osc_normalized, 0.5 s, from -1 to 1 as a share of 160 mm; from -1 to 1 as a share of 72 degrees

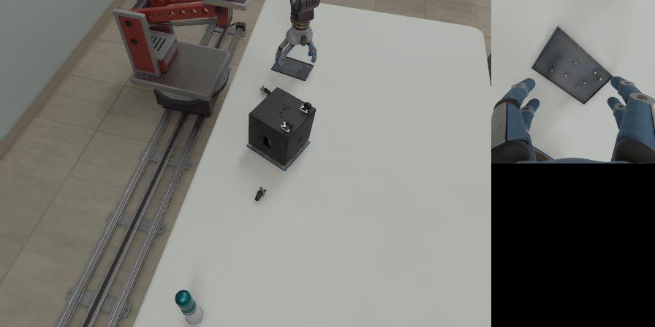R 676 -387 64, 0 1 -100, 86 52 0, 116, tips 19 -66 147, 18 66 147, -18 66 147, -18 -66 147. Base. Camera 806 -1482 1001, -16 52 -84, 96 29 0

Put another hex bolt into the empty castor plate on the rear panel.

[-0.064, 0.044, -0.044, 0.049, 0.030, -0.026, -0.33, 0.000, 0.063, 0.000, 0.000, -0.109, -0.003, 0.000, -0.105, 0.000, 0.000, 0.108, -0.003, 0.000, 0.000, 0.000]
